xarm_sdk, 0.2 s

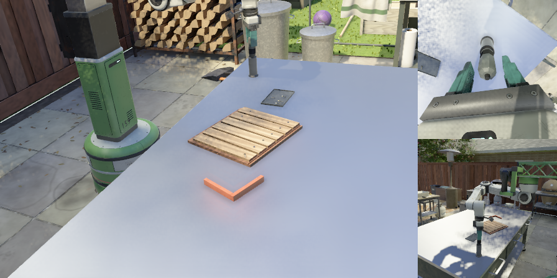R 573 290 927, 0 0 -100, -62 79 0, 58. Base. Camera 1340 -1515 1559, -44 75 -50, 89 45 -10
arm.set_servo_cartesian([573.2, 290.4, 927.0, 179.7, 0.0, -141.9])
arm.set_gripper_position(521)
base.move(0.0, 0.0, 0.0)

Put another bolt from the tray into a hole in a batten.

arm.set_servo_cartesian([573.0, 289.5, 963.0, 179.7, -0.1, -141.9])
